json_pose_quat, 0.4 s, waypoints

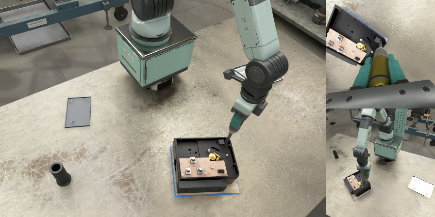R 472 -10 220, -1 4 -100, -25 97 4, 33. Camera 662 -489 829, -46 40 -80, 57 82 8
{"arm": {"position": [0.472, -0.010, 0.220], "rotation": [0.000, -0.125, 0.992, 0.021], "gripper": 0.033}}

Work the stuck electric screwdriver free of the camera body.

{"arm": {"position": [0.471, -0.011, 0.221], "rotation": [-0.003, -0.165, 0.986, 0.016], "gripper": 0.023}}
